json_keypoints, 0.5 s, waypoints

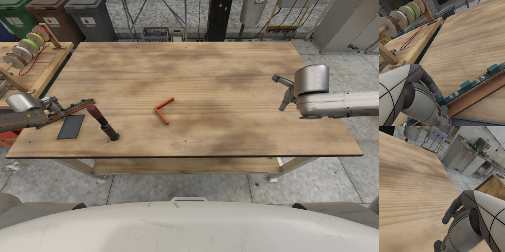R 541 -401 192, 0 0 -100, 71 -70 0, 21, tips 15 25 122, 17 77 123, 7 47 80, -11 44 71. L 628 693 20, 7 -9 -99, -81 -59 0, 0, tips 18 -41 122, 19 -61 124, 7 -48 68, -11 -46 61. Base. Head 0 58. Camera 124 1 691, 53 0 -85, 0 -100 0
{"right": {"points": [541.0, -400.9, 312.3, 526.3, -386.4, 192.3, 555.5, -415.0, 192.3], "thumb": [15.5, 24.9, 122.1], "index": [17.3, 76.7, 123.2], "middle": [6.8, 47.2, 80.0], "ring": [-10.9, 43.6, 71.1]}, "left": {"points": [620.0, 703.1, 138.8, 619.8, 686.9, 19.5, 635.9, 698.7, 19.5], "thumb": [18.1, -41.0, 122.4], "index": [18.9, -61.1, 123.8], "middle": [7.2, -47.8, 68.4], "ring": [-11.0, -45.6, 60.7]}, "base": [0.0, 0.0, 0.000], "head": [0.000, 1.013]}

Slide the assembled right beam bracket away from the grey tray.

{"right": {"points": [541.1, -400.8, 312.3, 526.4, -386.4, 192.4, 555.4, -414.9, 192.3], "thumb": [15.5, 25.3, 122.1], "index": [17.0, 76.9, 123.0], "middle": [6.9, 46.9, 79.3], "ring": [-10.9, 43.8, 71.3]}, "left": {"points": [634.7, 706.9, 139.5, 634.5, 690.7, 20.1, 650.6, 702.5, 20.2], "thumb": [18.0, -47.5, 120.2], "index": [19.9, -55.1, 120.7], "middle": [7.1, -48.3, 67.9], "ring": [-11.0, -46.3, 60.2]}, "base": [-0.1, -0.2, 0.000]}
